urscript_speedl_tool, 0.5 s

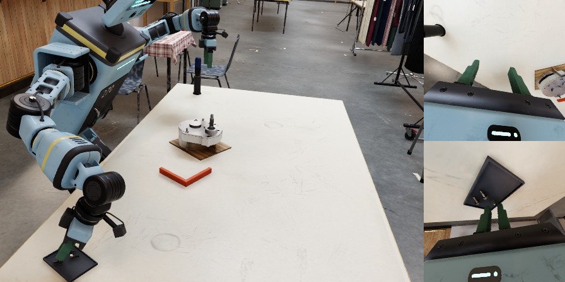R -327 647 685, -52 85 -7, 14 0 -99, 15. L 2 447 1770, 0 100 0, 24 0 -97, 64. Base. Camera 1446, 2 44 90, 100 -5 0

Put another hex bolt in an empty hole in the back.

speedl(in_tool([0.005, -0.002, 0.023, 0.00, 0.00, 0.00]), a=5) # right
rq_move(221) # right
speedl(in_tool([0.000, 0.000, 0.000, 0.00, 0.00, 0.00]), a=5) # left
rq_move(106) # left
set_base([0.000, 0.000, 0.000])
